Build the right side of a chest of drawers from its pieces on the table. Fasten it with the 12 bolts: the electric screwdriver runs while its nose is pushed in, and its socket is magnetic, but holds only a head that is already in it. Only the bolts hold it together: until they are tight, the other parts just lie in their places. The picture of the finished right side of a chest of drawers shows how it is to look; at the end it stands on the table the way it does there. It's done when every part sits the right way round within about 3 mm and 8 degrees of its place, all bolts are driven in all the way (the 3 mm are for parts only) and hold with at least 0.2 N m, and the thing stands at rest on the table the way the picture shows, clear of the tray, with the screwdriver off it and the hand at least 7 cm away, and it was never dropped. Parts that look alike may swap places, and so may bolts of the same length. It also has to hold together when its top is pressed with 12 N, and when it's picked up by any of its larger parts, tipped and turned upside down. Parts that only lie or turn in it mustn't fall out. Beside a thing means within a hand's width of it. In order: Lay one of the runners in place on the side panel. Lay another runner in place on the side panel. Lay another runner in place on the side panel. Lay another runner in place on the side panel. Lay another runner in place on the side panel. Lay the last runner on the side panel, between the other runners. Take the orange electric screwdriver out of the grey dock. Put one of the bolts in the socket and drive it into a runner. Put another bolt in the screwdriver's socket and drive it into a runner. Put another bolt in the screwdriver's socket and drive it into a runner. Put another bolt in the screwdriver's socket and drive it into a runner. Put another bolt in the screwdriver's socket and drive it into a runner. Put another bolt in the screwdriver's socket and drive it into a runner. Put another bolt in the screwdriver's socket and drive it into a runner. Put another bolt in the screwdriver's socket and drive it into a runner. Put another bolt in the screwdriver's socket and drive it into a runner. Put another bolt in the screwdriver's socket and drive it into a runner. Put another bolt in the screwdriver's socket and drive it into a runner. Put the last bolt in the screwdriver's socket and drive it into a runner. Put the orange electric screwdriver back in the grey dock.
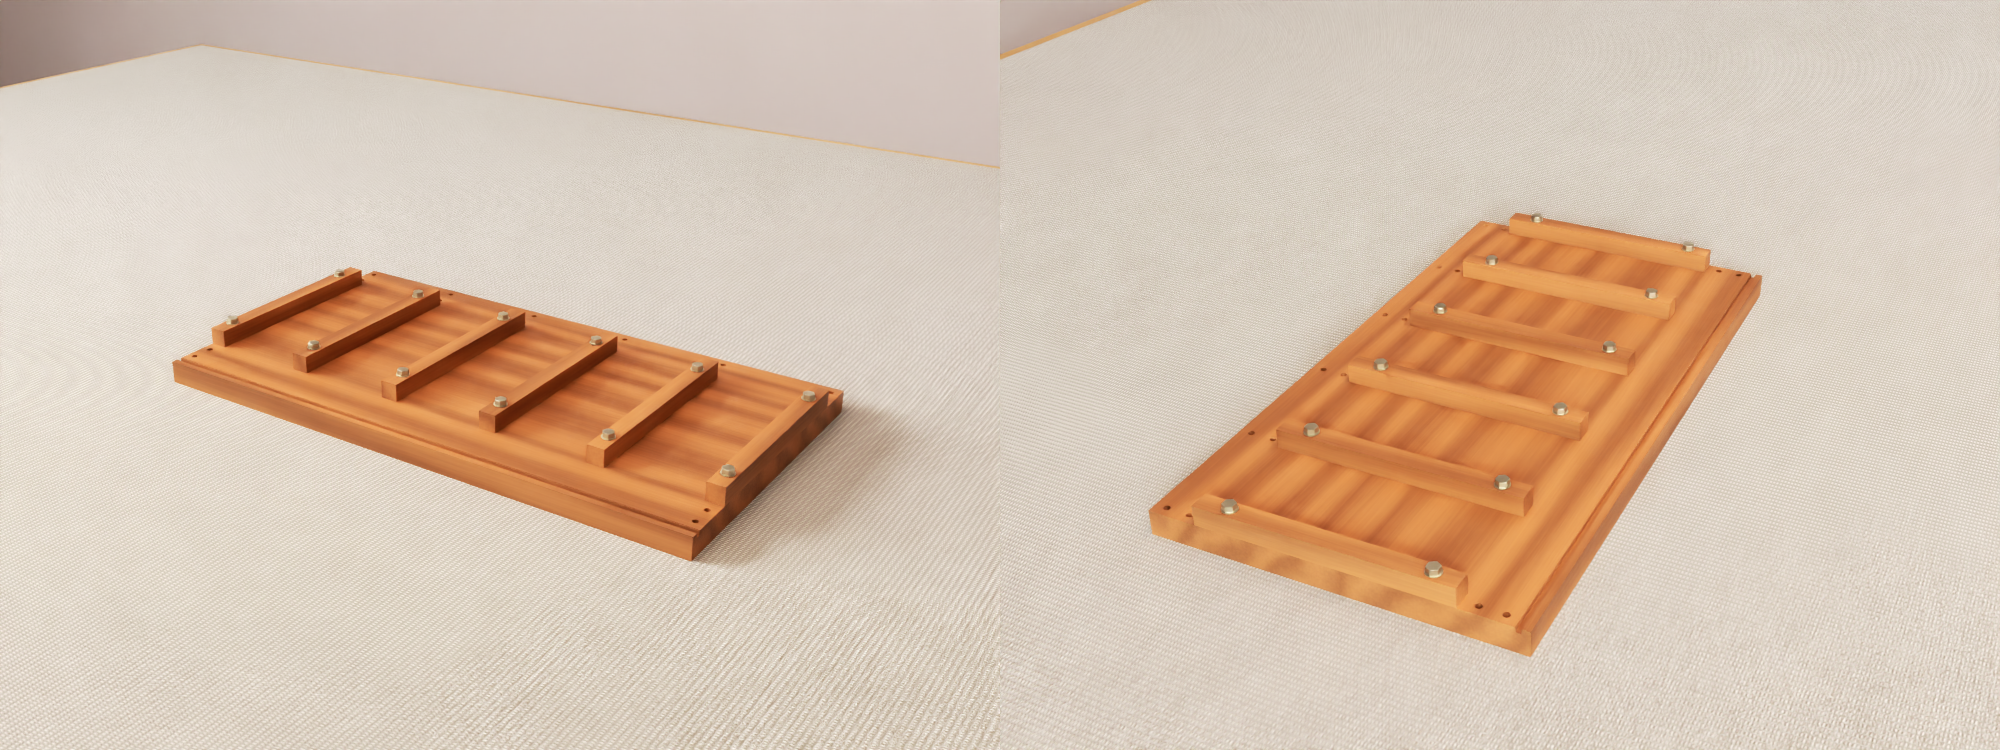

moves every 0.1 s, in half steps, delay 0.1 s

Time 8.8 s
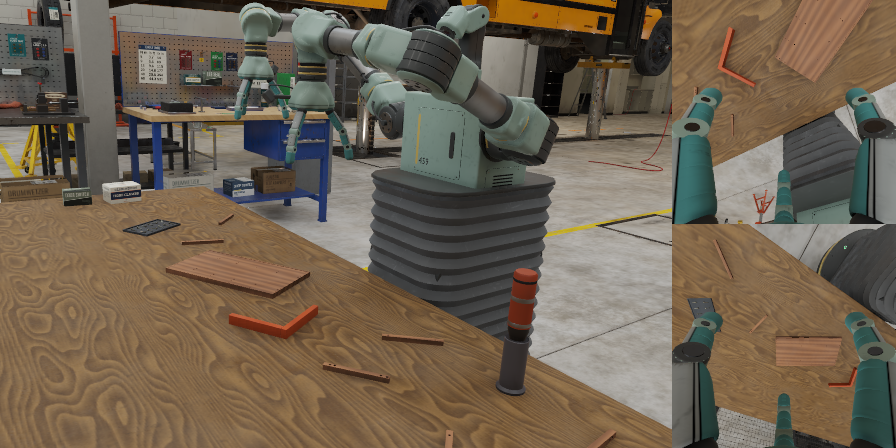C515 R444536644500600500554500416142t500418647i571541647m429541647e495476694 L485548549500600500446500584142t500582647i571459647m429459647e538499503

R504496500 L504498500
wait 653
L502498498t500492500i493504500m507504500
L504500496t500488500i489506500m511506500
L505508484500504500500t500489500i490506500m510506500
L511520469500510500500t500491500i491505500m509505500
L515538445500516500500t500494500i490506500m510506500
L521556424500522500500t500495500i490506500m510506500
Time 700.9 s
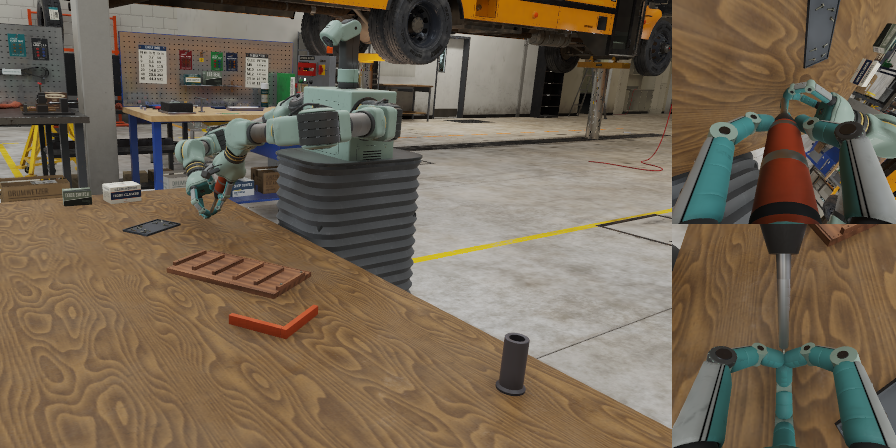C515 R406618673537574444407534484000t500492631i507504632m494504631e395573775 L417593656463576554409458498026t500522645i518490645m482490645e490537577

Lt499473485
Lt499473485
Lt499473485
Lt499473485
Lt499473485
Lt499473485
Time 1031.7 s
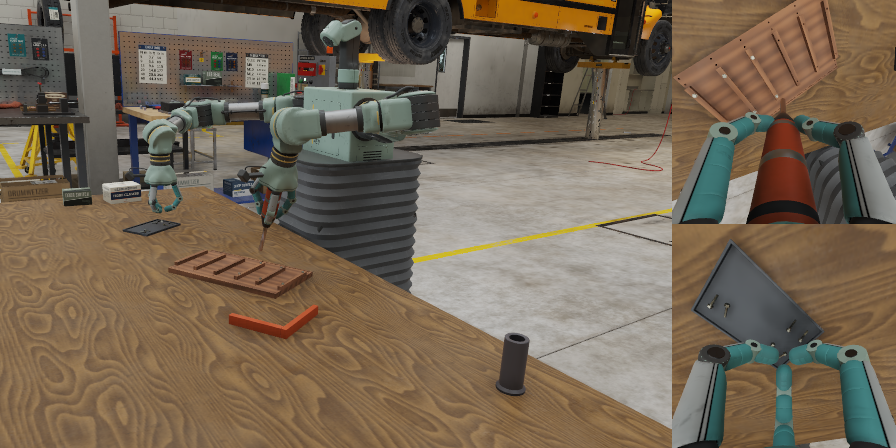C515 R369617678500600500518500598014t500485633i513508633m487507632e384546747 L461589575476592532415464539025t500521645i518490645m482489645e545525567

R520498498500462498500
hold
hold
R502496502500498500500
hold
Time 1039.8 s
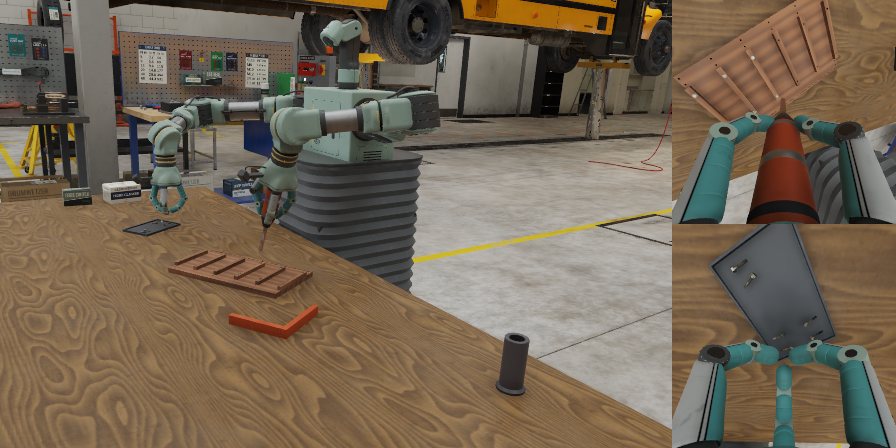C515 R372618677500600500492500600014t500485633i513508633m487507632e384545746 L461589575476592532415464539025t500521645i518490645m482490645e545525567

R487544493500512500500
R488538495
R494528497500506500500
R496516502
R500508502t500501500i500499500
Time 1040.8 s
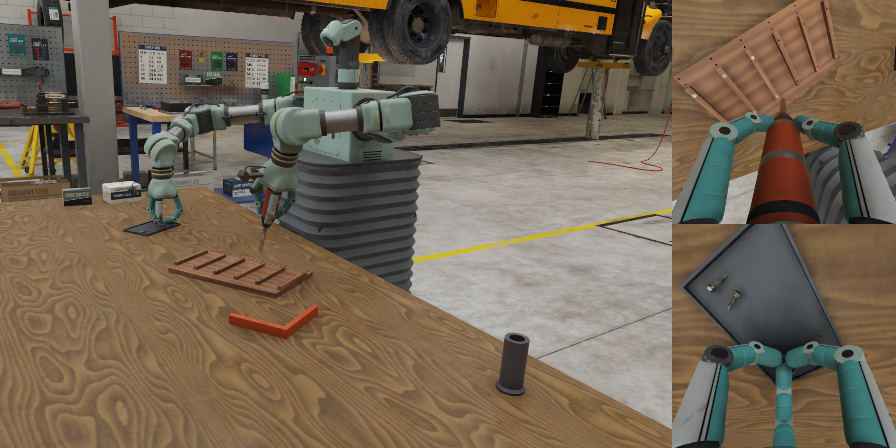C515 R370627675500600500499500600004t500489630i508505630m492505630e385550743 L461589575476592532415464539025t500521645i518490645m482490645e545525567

Rt500503500i497498499
Rt500502500i498499499m503499499
Rt500502500i496499499m504498499 Lm538516469
Rt500501500i498500500m502499500
hold
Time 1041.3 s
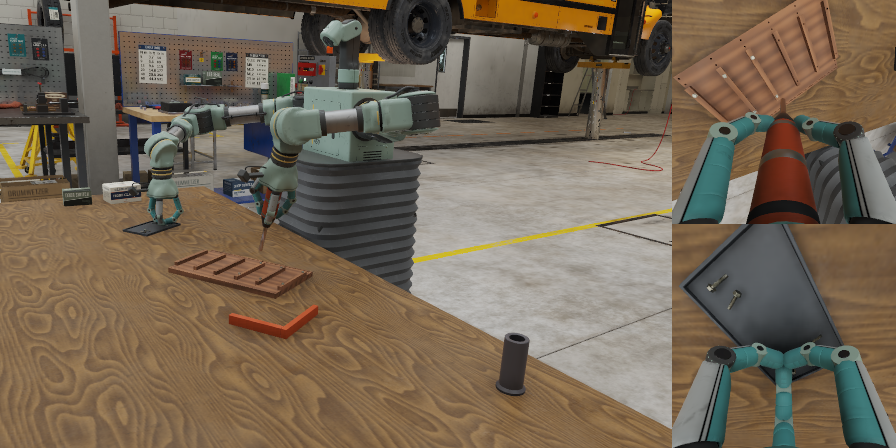C515 R370627675500600500499500600000t500492630i507503630m493504630e385551743 L461589575476592532415464539025t500521645i518490645m482489645e545525567

hold
hold
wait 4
Rm502499499
hold
hold
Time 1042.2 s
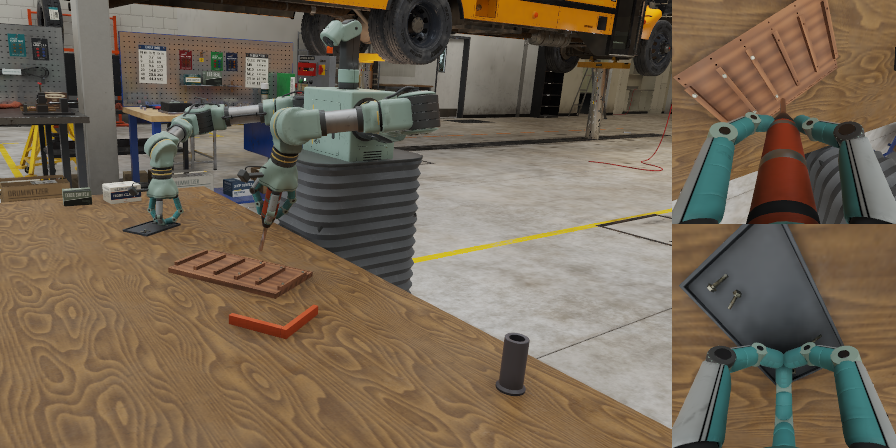C515 R370627675500600500499500600000t500491631i507503630m493504630e385550743 L461589575476592532415464539025t500521645i518490645m482489645e545525567

R492500499
R478502494
R471502491
R471502491
R478500496
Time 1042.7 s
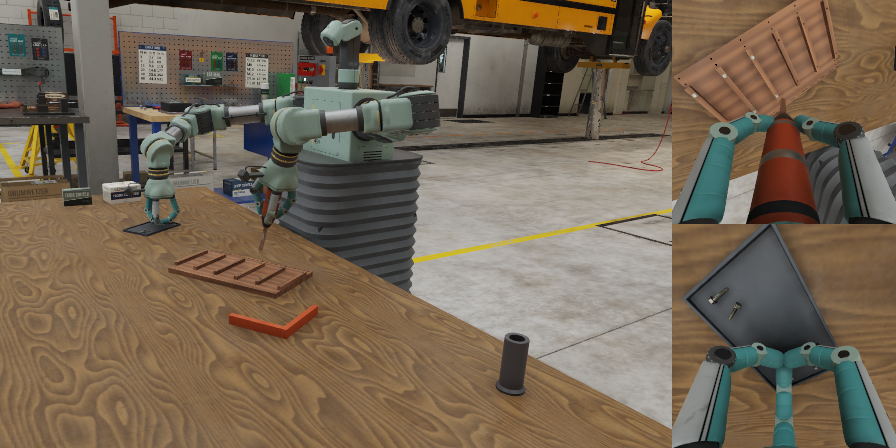C515 R367627674500600500499500600001t500491631i507504631m493504630e385551741 L461589575476592532415464539025t500521645i518490645m482489645e545525567

hold
Rt500501500i499499500m501499500
Rt500499500i501500500m499500500
Rt500498500i502501500m498501500
Rt500497500i503502500m497502500
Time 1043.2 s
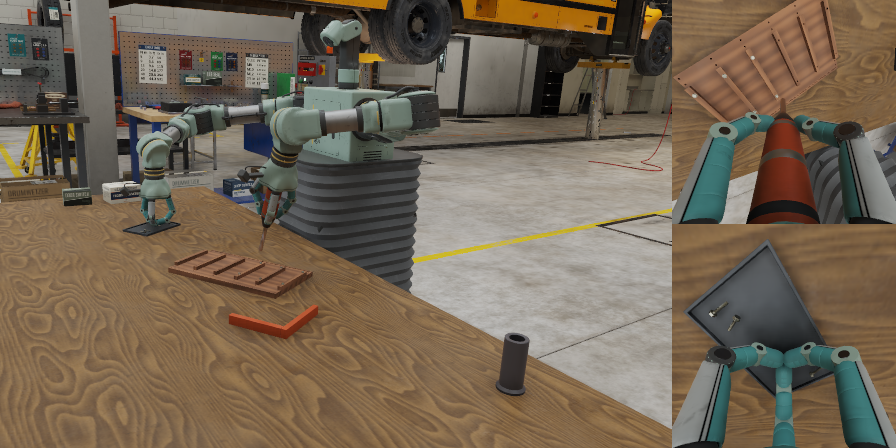C515 R365627674500600500499500600002t500491631i508504631m492504630e385551739 L461589575476592532415464539025t500521645i518490645m482489645e544525567

Rt500496500i504502500
Rt500496501i503502501m497502501
Ri503502501m497502502
hold
Rt500499501i501501501
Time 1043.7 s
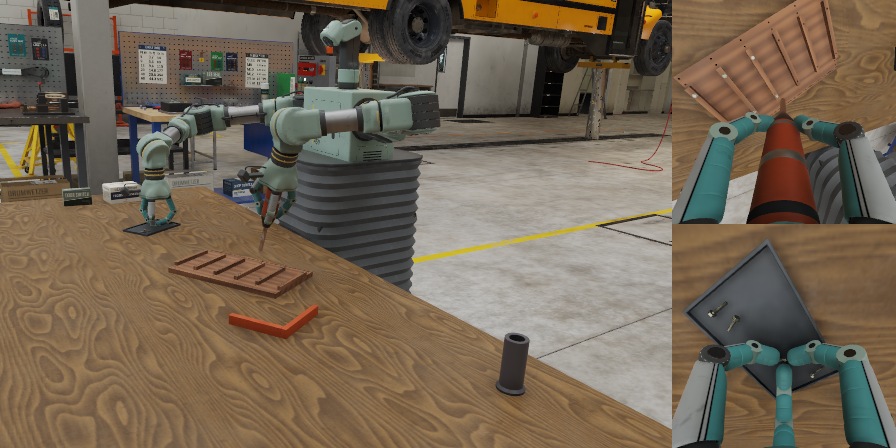C515 R365627674500600501499499600012t500486632i512507631m488507632e385551739 L461589575476592532415464539025t500521645i518490645m482489645e545525567

R500494502
R502488502498504500500
R502480502498508500500
R506478503500528500500
R510478501500552500500
R514482499500580500500
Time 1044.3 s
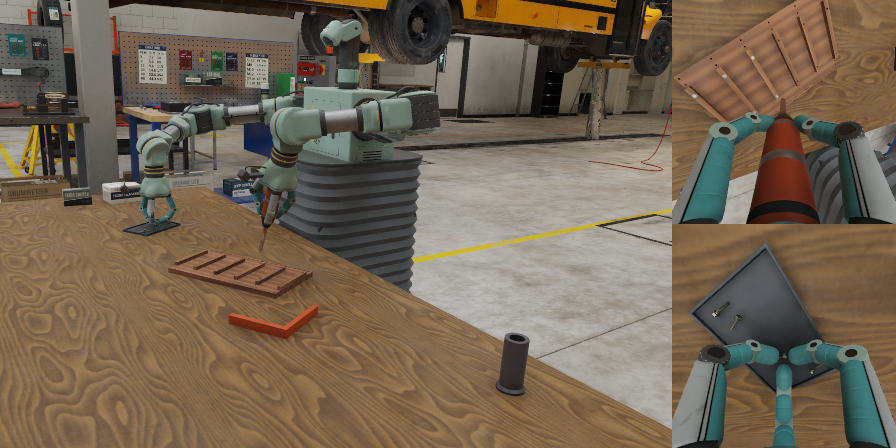C515 R365626674500600500501500600013t500485633i513507632m488507632e385550740 L461589575476592532415464539025t500521645i518490645m482489645e545525567

R518484498500598502500
R518488498500604500500
R518490498500602500500
R514492499500584500500
R512492499500558500500
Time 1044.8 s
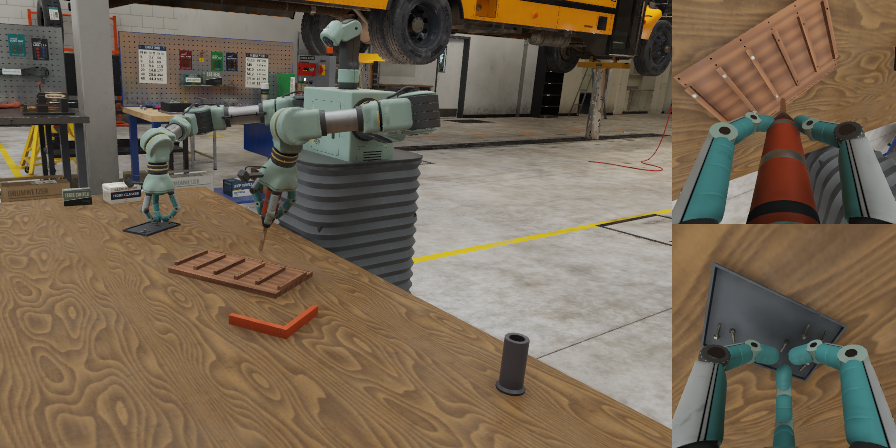C515 R368623673500600500559500581013t500485633i513507632m488507632e385551741 L461589575476592532415464539025t500521645i518490645m482489645e545525567

R508494501500532500500
hold
R502498502500506500500
hold
hold
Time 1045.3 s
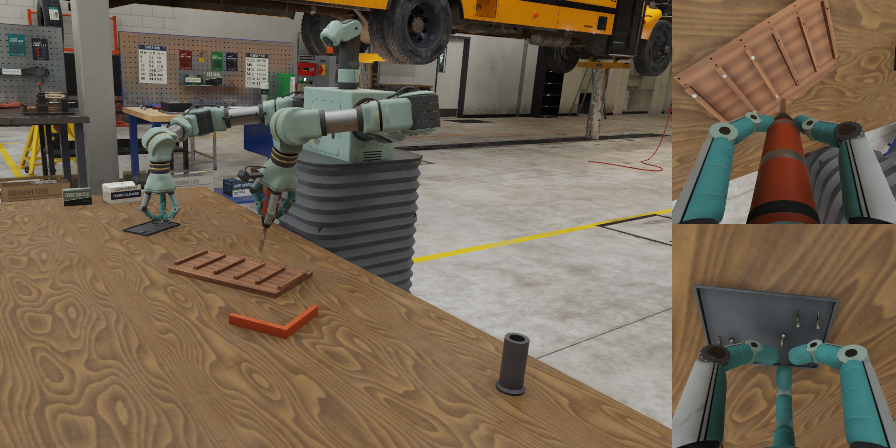C515 R369622672500600500578500563013t500485633i513507632m488507632e385552741 L461589575476592532415464539025t500521645i518490645m482489645e545525567

hold
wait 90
R500500504500504500500
R500506502500508500500
R496516502500516500500
R496524502500520500500
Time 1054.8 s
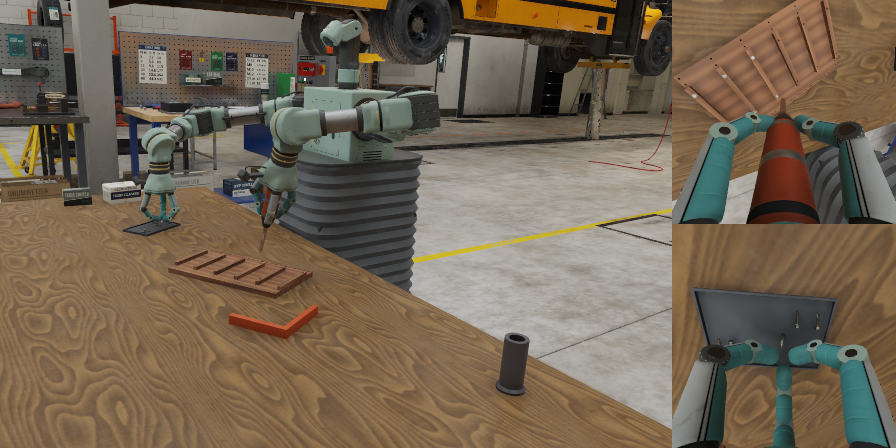C515 R369623672500600500580500561013t500485633i513507632m488507632e385552741 L461589575476592532415464539025t500521645i518490645m482489645e545525567

R496526502500518500500
R498524502
R500518502
R500514504
hold
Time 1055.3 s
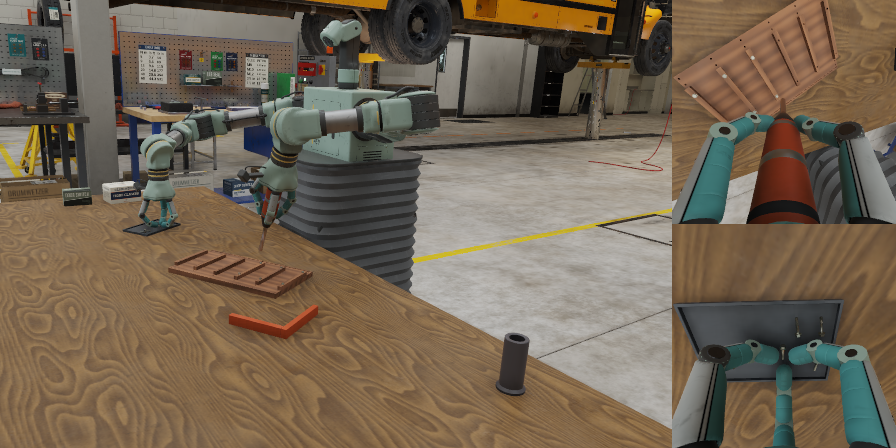C515 R368628672500600500585500553013t500485632i513507632m488507632e386555740 L461589575476592532415464539025t500521645i518490645m482489645e545525567

R502506504
R502506502500502500500m499500501
Rt500502501i498499501m501499501
Rt500502499i498499499m502499499
R502504504500500500500t500503498i495497497m504497497
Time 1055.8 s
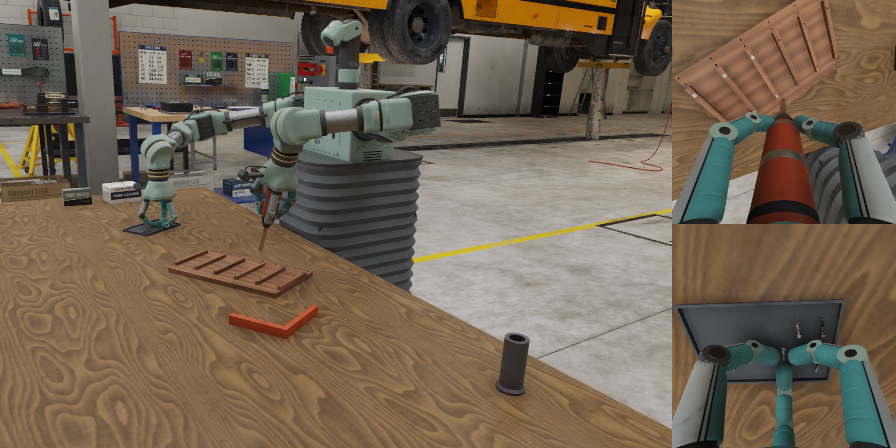C515 R368628672500600500585500552011t500487632i512507632m488507632e386556740 L461589575476592532415464539025t500521645i518490645m482489645e544525567

Rt500505498i494496496m507496496 Lm538517469
Rt500504498
hold
Rt500503499i496498498m503498499
Rm502499500
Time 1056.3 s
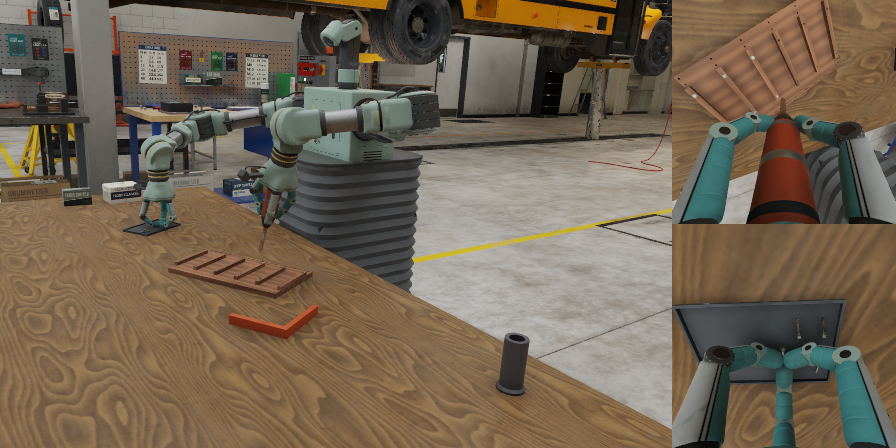C515 R368628672500600500585500552001t500491630i507504629m494504629e386556740 L461589575476592532415464539025t500521645i518490645m482490645e544525567

Rt500500501i499500500m500500501
Rt500501501i498499500
Rm501499500
Rt500501500
Rt500501500m502499500
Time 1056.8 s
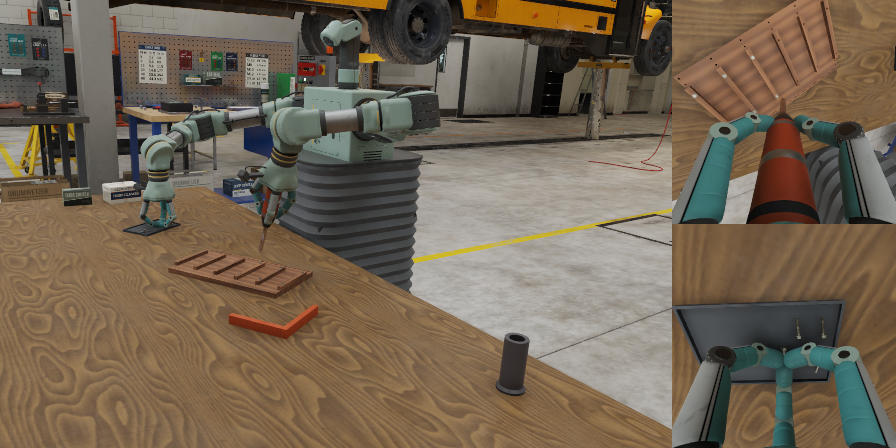C515 R368628672500600500585500552000t500491631i507504631m494504630e386556740 L461589575476592532415464539025t500521645i518490645m482490645e544525567

hold
Rm502499499
hold
Ri497498499
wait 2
Rt500502500m503499499
hold
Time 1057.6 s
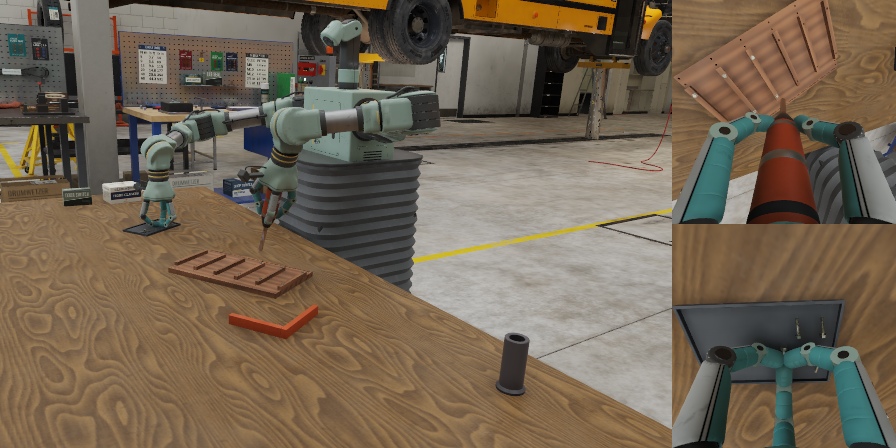C515 R368628672500600500585500552000t500491631i507504631m494504630e386556740 L461589575476592532415464539025t500521645i518490645m482490645e544525567

hold
Rm503498498
hold
hold
Rm502498499
hold
hold
Rt500502499
hold
hold
Rm502499499
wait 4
R502500502 L502496500
R502490502
R504478502500498500500
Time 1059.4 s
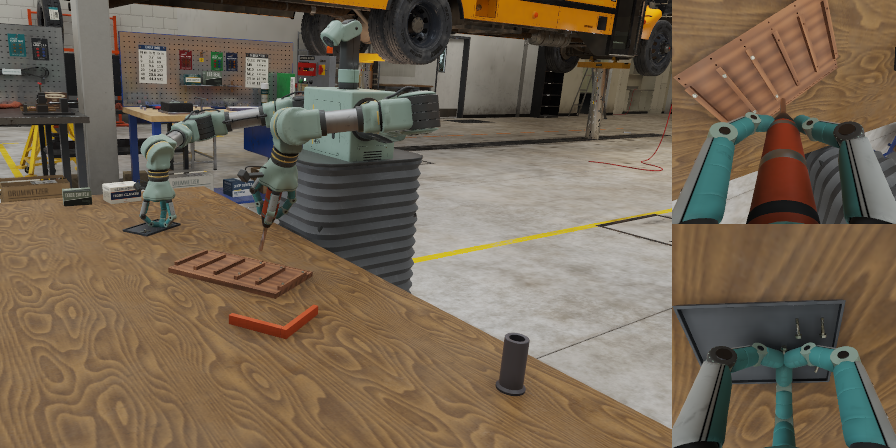C515 R368628672500600500585500552000t500492631i507504631m494504631e386556740 L461589574476592532415464539025t500521645i518490645m482490645e544525567

R508458503498490500500i497498498 L499494506
R512442503494478497500 L497494512
R524444504486454495500 L487492535502500502500
R536456505481428492500 L473490560506502505500
R548474506472404494500 L456490591509502507500
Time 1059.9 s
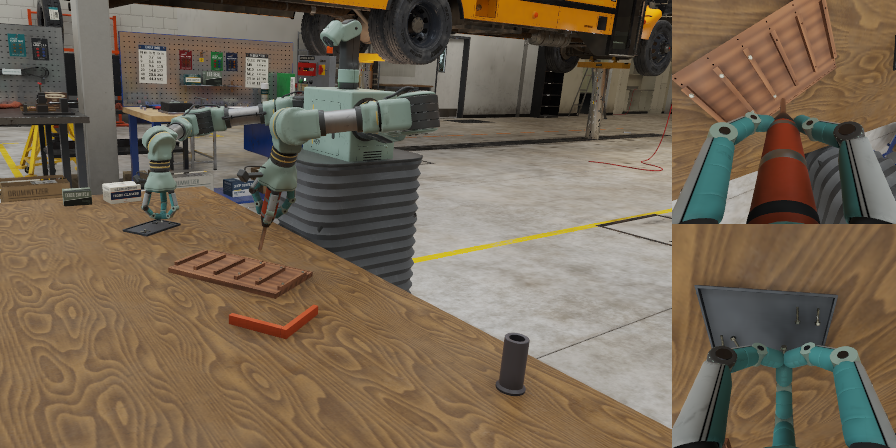C515 R370620672501600497577501564000t500492632i507504632m494504631e385552742 L460589577476591533415464538025t500521645i518490645m482490645e544525567

R556486507468390495500 L446488612511504509500
R560494507462382499500 L439486627511504509500
R562498507460380503500 L436484633511504511500e436496500
R562498507455380506500 L436482635513504511500
R562498507453382510500 L436482635513502511500
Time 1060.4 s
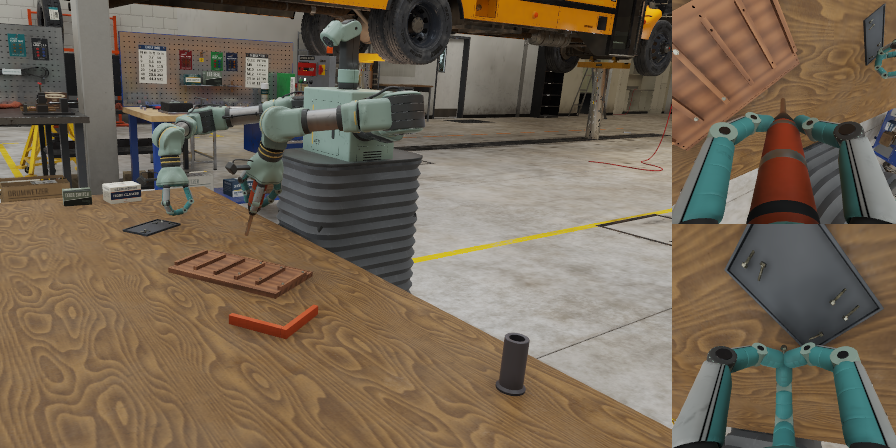C515 R381618672512597479514519597000t500492632i507504632m494504631e385552753 L449587598472587539418457538025t500521645i518490645m482490645e536525566

R562498505450384516500 L436482633513502511500
R560498505446386519500 L436484635513502511500e409498510
R560498505444388525500 L436486635513504511500
R560498505441392529500 L436488635513504511500
R562498505439394535500 L438488635513504511500
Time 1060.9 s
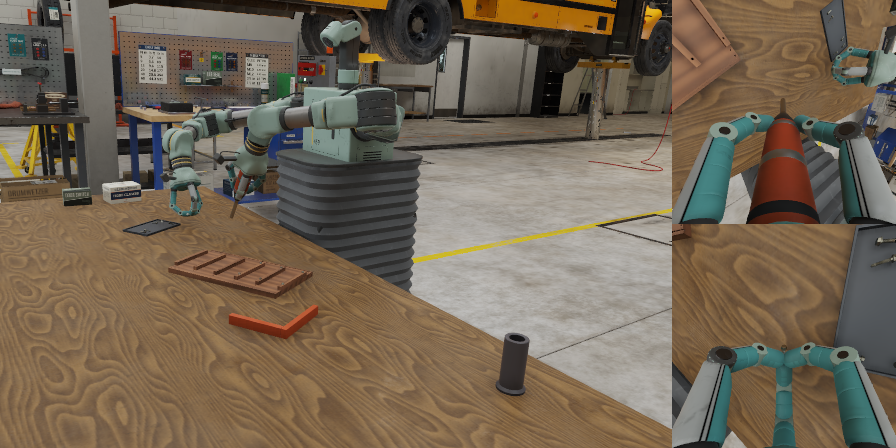C515 R393618673525589462441545567000t500492632i507504632m494504631e387556764 L436585624467582547422448535025t500521645i518490645m482490645e521525568

R562498503437398537500 L438490631513502511500e395502529
R558498503439406537500 L443496620511502509500
R552498503443418535500 L449508604509502507500
R538500503458440526500 L459522581
R524498502470462517500 L467534559504500504500
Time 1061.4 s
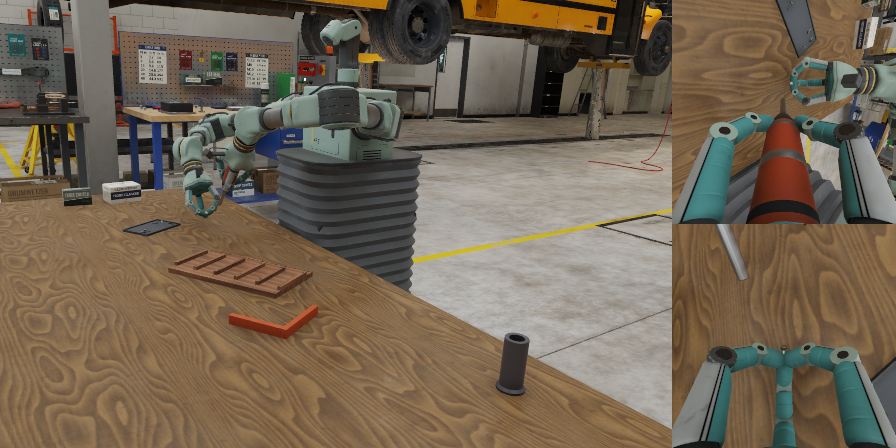C515 R404618673535577447408540498000t500492632i507504632m494504631e391561773 L424585648463576554426441532025t500521645i518490645m482490645e501525573

R514498501 L476534540
L488528527
R506496501498498502500 L494516518
L499508510
L500502504
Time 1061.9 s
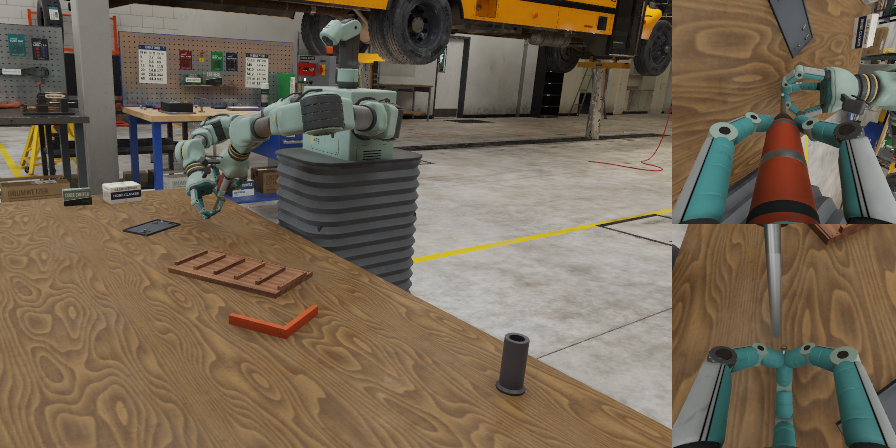C515 R406618673537574444407534484000t500492632i507504632m494504631e392563775 L420591655462575555427440532025t500521645i518490645m482490645e492528577

hold
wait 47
L500498500
L498498502
L494500501
L494502503
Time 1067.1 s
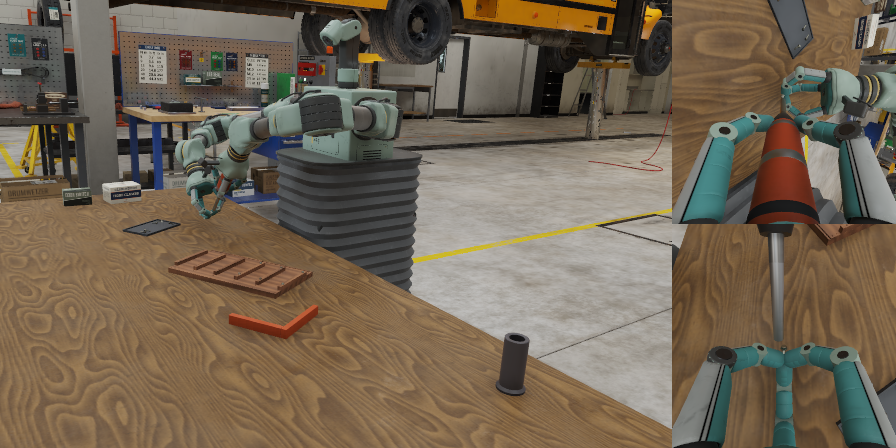C515 R406618673537574444407534484000t500492632i507504632m494504631e392563775 L419592656462575555427440532025t500521645i518490645m482490645e491529577

L494502503
R502496500
hold
hold
hold
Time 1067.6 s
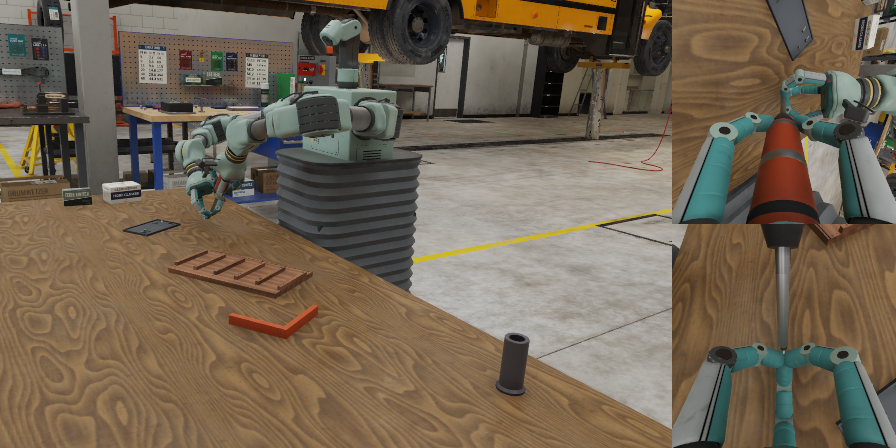C515 R406618673537574444407534484000t500492632i507504632m494504631e392563775 L417593656462575555427440532025t500521645i518490645m482490645e490530578

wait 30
L502496500
hold
hold
hold
hold
hold
hold
hold
hold
hold
hold
hold
hold
hold
hold
hold
hold
hold
hold
hold
hold
hold
hold
hold
hold
hold
hold
hold
hold
L504496500
hold
hold
hold
hold
hold
hold
hold
hold
hold
hold
hold
hold
hold
hold
hold
hold
hold
hold
hold
hold
hold
hold
hold
hold
hold
hold
hold
hold
hold
L502500500
L500504502
L500504504
hold
hold
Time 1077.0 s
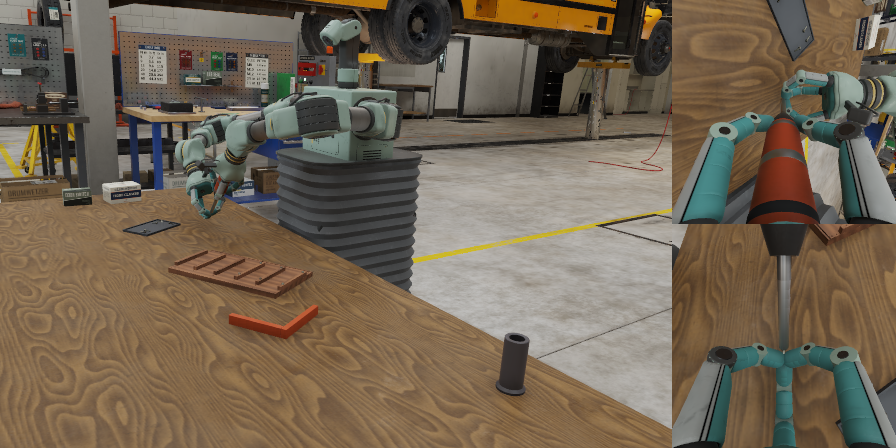C515 R406618673537574444407534484000t500492632i507504632m494504631e392563775 L417594657462575555427440532025t500521645i518490645m482490645e489530578

L504496502
hold
hold
L504494500
L504492498
L506490497
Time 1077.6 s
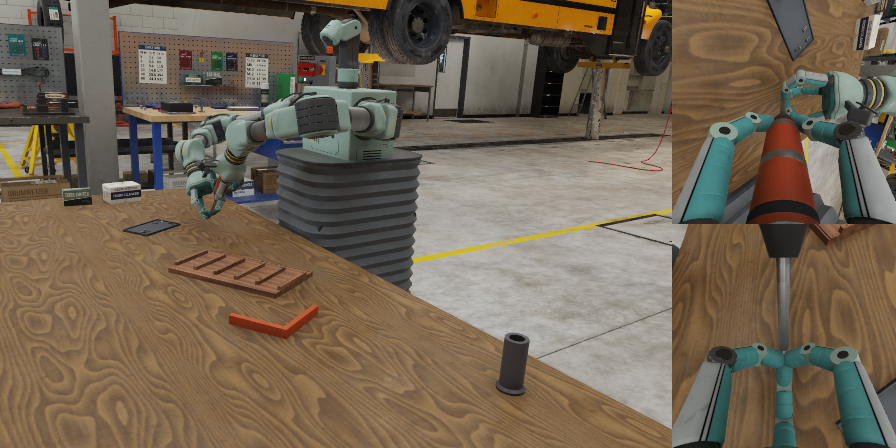C515 R406618673537574444407534484000t500492632i507504632m494504631e392563775 L417594657462575555427440532025t500521645i518490645m482490645e489530578

L506488495
hold
hold
hold
hold
hold
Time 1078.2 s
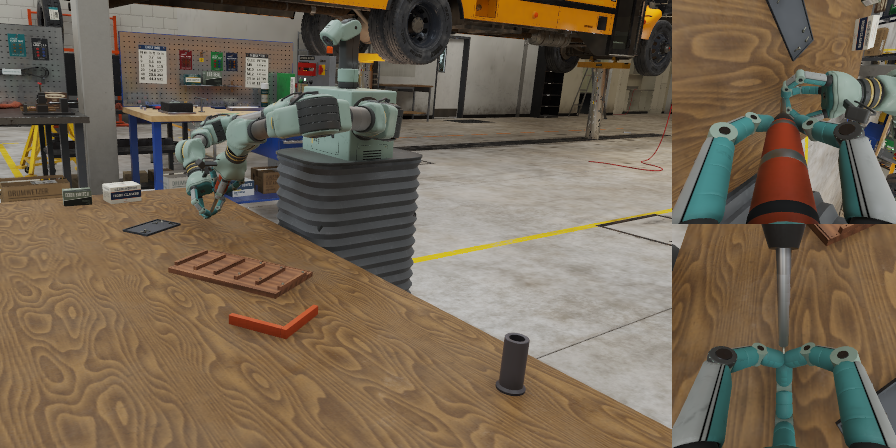C515 R406618673537574444407534484000t500492632i507504632m494504631e392563775 L417593656462575555427440532025t500521645i518490645m482490645e490530578

hold
hold
hold
hold
hold
hold
hold
hold
hold
hold
hold
hold
hold
hold
hold
hold
Li463519468
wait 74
R502498500t500502499i498499498
Rt500501500i499500500m501500500 L504494502t501475486
Rt500497500i502501500m498501500 Lt501475486
Rt500494501i505503501m494503501 L504492502t501475486
Rm494503501 L504490498t501475486
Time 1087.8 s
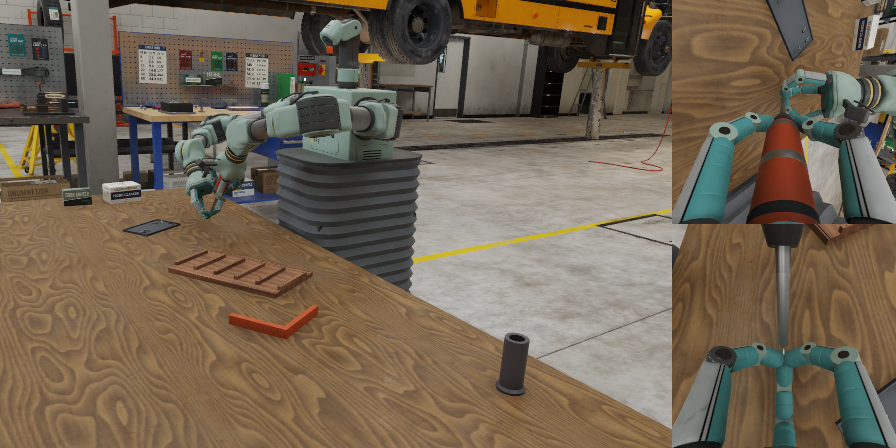C515 R406618673537574444407534484002t500490632i508505632m493504631e392563775 L417592656462575555427440532025t500521645i518490645m482489645e490530578

L509484491t501475486
Rt500498500i502501500 L514478479498500498500t501475486e517486493
L518472459494500495500t501475486
L520470435489500493500t501475486
R502498500 L522472406483498488500t501475486
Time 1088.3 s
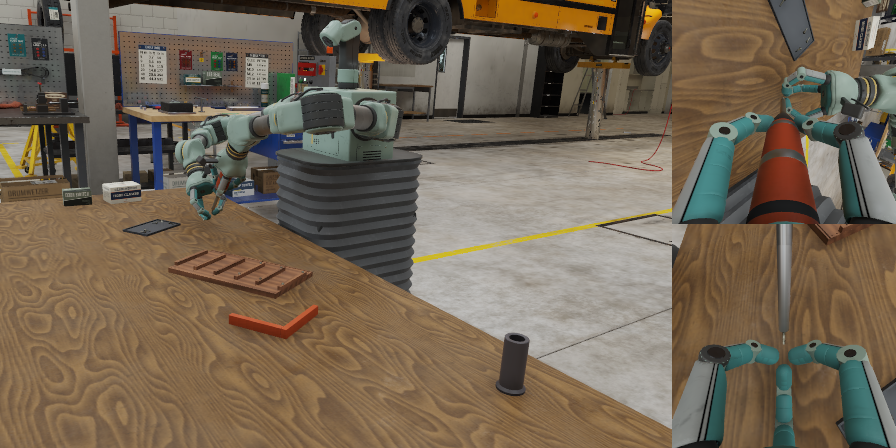C515 R406618673537574444407534484013t500485633i512507632m488507632e392563775 L419590653463576554426441533025t500521645i518490645m482489645e492528577

R500500502 L522474381477498484500t501475486
R493506507502500502500 L526478366474498480500t501475486
R481508512508502505500 L524480360470498479500t501475486
R456508518519504508500 L524482358470496477500t501475486e528452500
R430500520531508513500 L522482357468496477500t501475486
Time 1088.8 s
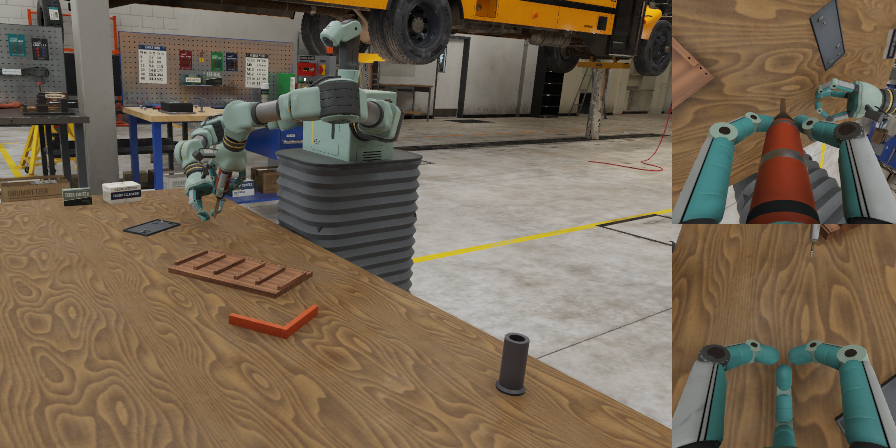C515 R404619674536576445407533485013t500485633i513507632m488507632e392563776 L423586629471587540420455540025t500521645i518490645m482489645e501521574

R402490522542510520500 L524482358468496477500t501475486
R384480520552514527500 L525482356468496479500t501475486
R372474519560516531500 L527482356468496479500t501475486
R368472519561518533500 L526484358468496479500t501475486
R370474519559518533500 L526484358468496479500t501475486i463519469
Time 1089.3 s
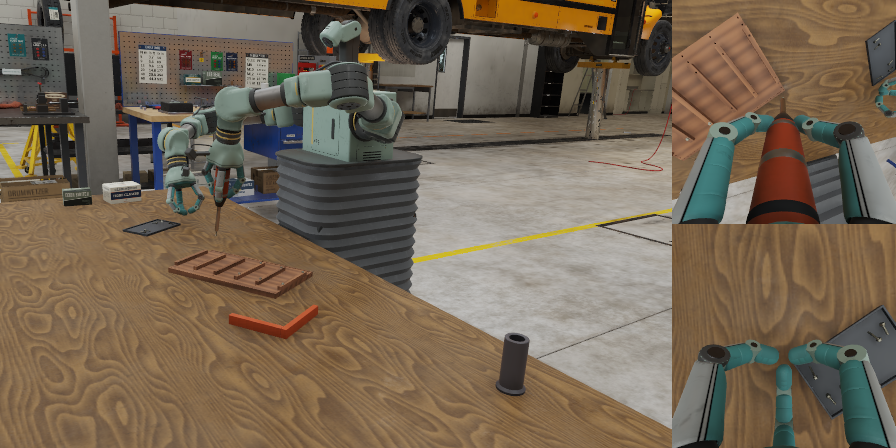C515 R384618679521593469402522500013t500485633i513507632m487507632e387554767 L428584600484596521414476544025t500521645i518490645m482490645e505513575

R380480518554518531500 L526486364468496479500t501475486
R404492514542514526500 L525494376472498481500t501475486
R433502510530510519500 L519506397475498484500t501475486
R463506507519506512500 L514522431483498488500t501475486e480518500
R484506505509502507500 L507532460t501475486
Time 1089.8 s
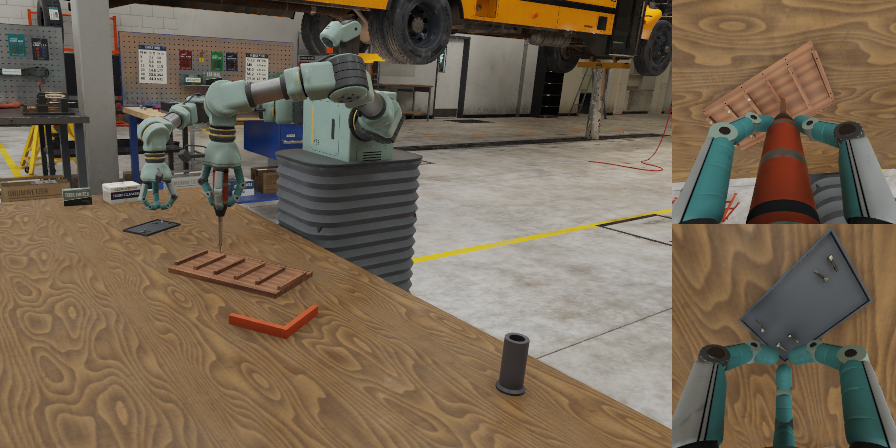C515 R363616682502600497401503514013t500485633i513507632m487507632e384542750 L432584575496600503411495545025t500521645i518490645m482490645e505508576

L506528482t501475486
L503516494496500500500t501475486
R502498502 Lt501475486
L502498502t501475486
Lt501475486
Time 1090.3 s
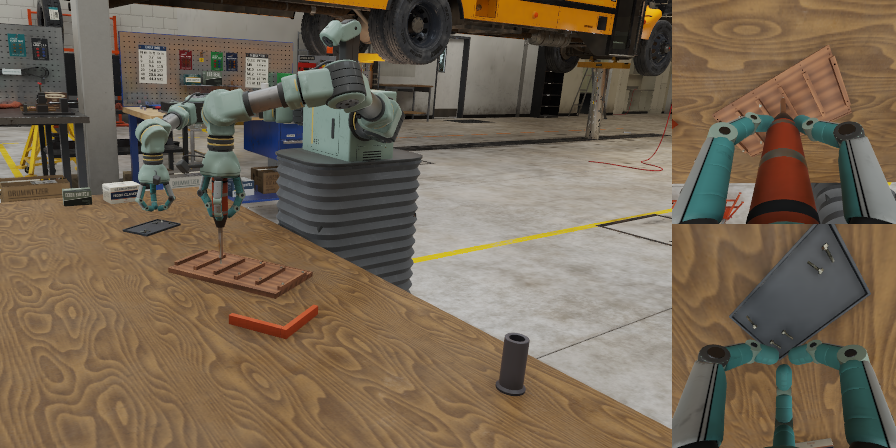C515 R361617683500600500401500515013t500485633i513507632m487507632e384542748 L433589571498600500411498545025t500521645i518490645m482490645e503512575

Lt501475486
Lt501475486
Lt501475486
Lt501475486
Lt501475486
Lt501475486
Lt501475486
Lt501475486
Lt501475486
Lt501475486
Lt501475486
Lt501475486
Lt501475486
Lt501475486
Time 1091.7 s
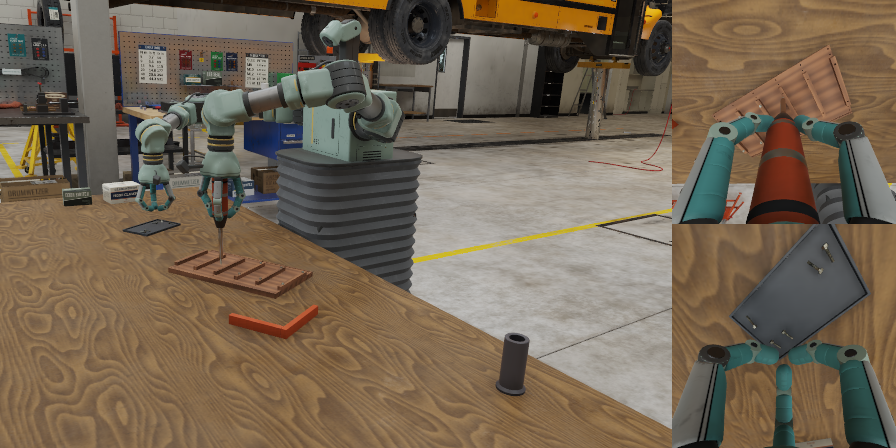C515 R361617683500600500401500515013t500485633i513507632m487507632e384542748 L433589571498600499411498545025t500521645i518490645m482490645e503512576

Lt501475486
Lt501475486
Lt501475486
Lt501475486
Lt501475486
Lt501475486
Lt501475486
Lt501475486
Lt501475486
Lt501475486
Lt501475486
Lt501475486
L500496502t501475486
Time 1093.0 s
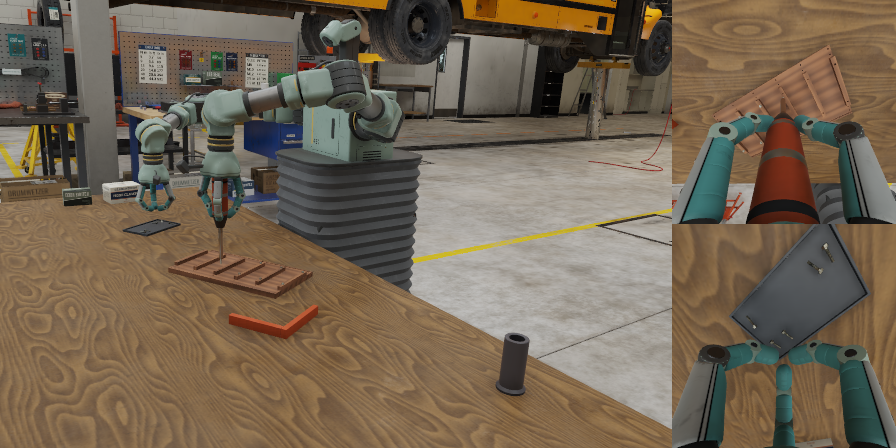C515 R361617683500600500401500515013t500485633i513507632m487507632e384542748 L433589571498600499411498545025t500521645i518490645m482490645e503512575

Lt501475486
L498500500t501475486
L498504500t501475486
L496508500t501475486
L498506500t501475486
L498504500t501475486
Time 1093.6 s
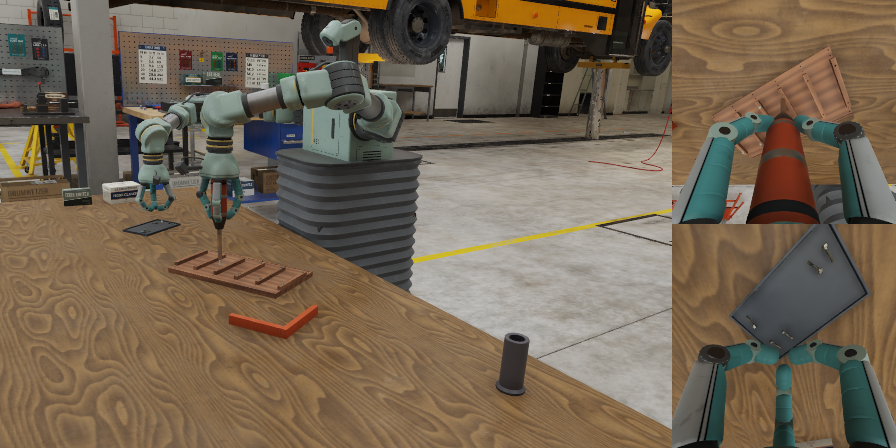C515 R361617683500600500401500515013t500485633i513507632m487507632e384542748 L432590571498600499411498545025t500521645i518490645m482490645e502513576

Lt501475486
Lt501475486
Lt501475486
Lt501475486
Lt501475486
Lt501475486
Lt501475486
Lt501475486
Lt501475486
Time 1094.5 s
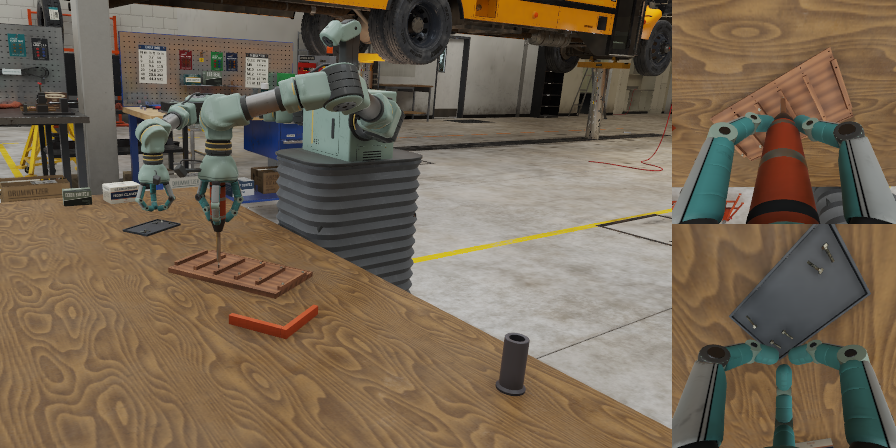C515 R361617683500600500401500515013t500485633i513507632m487507632e384542748 L432591571498600499411498545025t500521645i518490645m482490645e502513576

Lt501475486
Lt501475486
Lt501475486
Lt501475486
Lt501475486
Lt501475486
Lt501475486
Lt501475486
Lt501475486
Lt501475486
L502498500t501475486
L504502500t501475486
L504504500t501475486
Lt501475486
L502500502t501475486
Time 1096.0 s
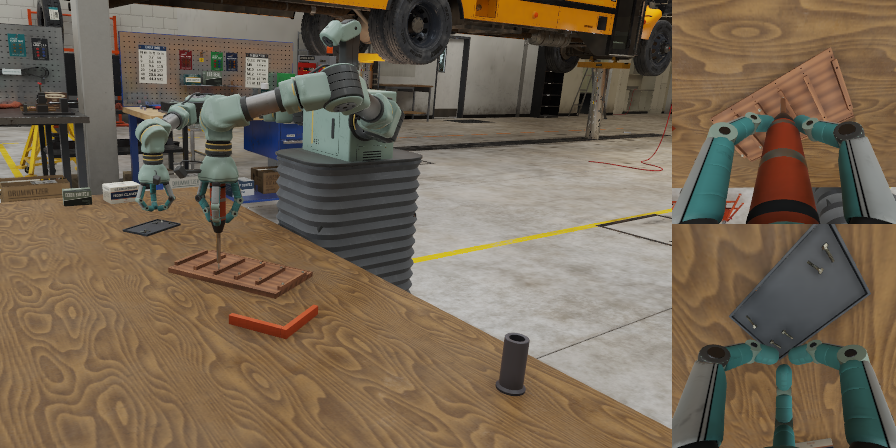C515 R361617683500600500401500515013t500485633i513507632m487507632e384542748 L432592571498600499411498545025t500521645i518490645m482490645e502514575

Lt501475486
Lt501475486
Lt501475486
Lt501475486
Lt501475486
Lt501475486
Lt501475486
Lt501475486
Lt501475486
Lt501475486
Lt501475486
Lt501475486
Lt501475486
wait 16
Lm537518469
hold
hold
hold
hold
hold
hold
hold
hold
hold
hold
hold
hold
hold
hold
L502498502
L502502502
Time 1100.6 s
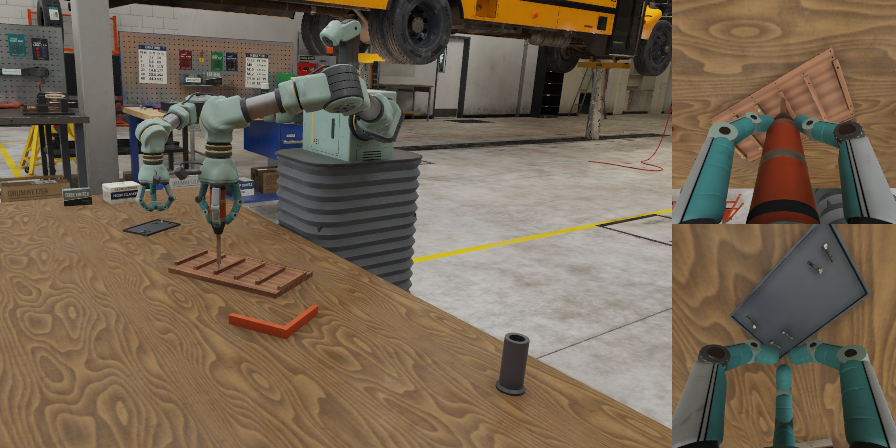C515 R361617683500600500401500515013t500485633i513507632m487507632e384542748 L432592571498600499411498545025t500521645i517490645m482490645e502514575

L502506502
L502506502
Lm538517469
hold
hold
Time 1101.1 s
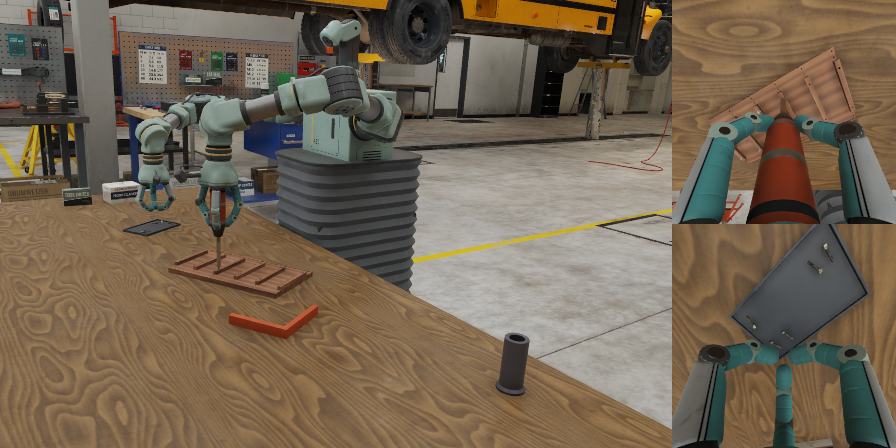C515 R361617683500600500401500515013t500485633i513507632m487507632e384542748 L432594571498600499411498545025t500521645i518490645m482490645e501515575

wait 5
L502498504
L502502504
L502506504i463519470
L504510502
L504512502
hold
